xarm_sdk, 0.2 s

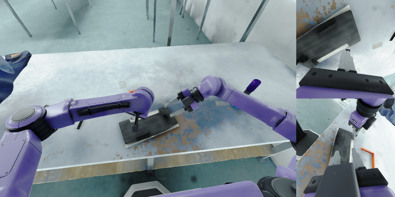R 445 -156 165, -5 79 -61, 75 43 50, 39. L 465 11 111, 26 18 -95, 37 89 27, 0. Base. Camera 125 -10 678, 61 -8 -78, -14 -99 0
right.set_servo_cartesian([444.6, -156.1, 165.5, 140.6, -37.4, 146.8])
right.set_gripper_position(353)
left.set_servo_cartesian([465.2, 11.3, 111.4, 164.0, 9.2, 154.9])
left.set_gripper_position(0)
base.move(0.0, 0.0, 0.0)

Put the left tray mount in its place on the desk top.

right.set_servo_cartesian([444.6, -156.0, 165.9, 140.6, -37.4, 146.8])
left.set_servo_cartesian([471.5, 24.6, 106.7, 173.3, 5.8, 176.4])
base.move(0.1, 0.0, 0.0)
